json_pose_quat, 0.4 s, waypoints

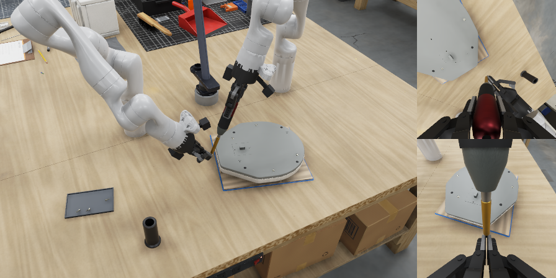R 409 -202 881, -1 63 -77, 100 0 -1, 2. L 410 -117 1037, 0 -35 -94, 68 -68 26, 34. Camera 1199 -571 1741, -67 32 -67, 44 90 0
{"right": {"position": [0.409, -0.202, 0.881], "rotation": [0.242, -0.665, -0.666, -0.234], "gripper": 0.002}, "left": {"position": [0.410, -0.117, 1.037], "rotation": [0.167, 0.915, 0.362, -0.064], "gripper": 0.034}}

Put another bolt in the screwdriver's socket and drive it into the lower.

{"right": {"position": [0.409, -0.202, 0.882], "rotation": [0.242, -0.666, -0.665, -0.234], "gripper": 0.000}, "left": {"position": [0.410, -0.118, 1.037], "rotation": [0.159, 0.888, 0.424, -0.076], "gripper": 0.020}}
